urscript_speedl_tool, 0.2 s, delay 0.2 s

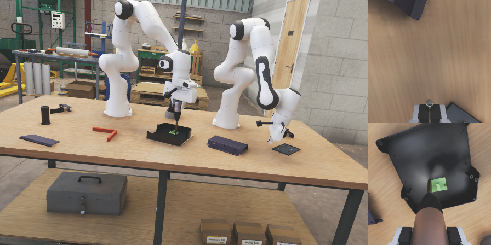R 5 346 1401, 0 100 0, -79 0 62, 37. L 504 469 1327, -22 97 4, 17 0 99, 2. Camera 527, 3 30 95, 99 -10 0

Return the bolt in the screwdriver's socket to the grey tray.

speedl(in_tool([0.000, 0.000, 0.000, 0.00, 0.00, 0.00]), a=5) # right
rq_move(169) # right
speedl(in_tool([-0.147, 0.052, 0.035, -0.01, -0.36, 0.00]), a=5) # left
rq_move(255) # left
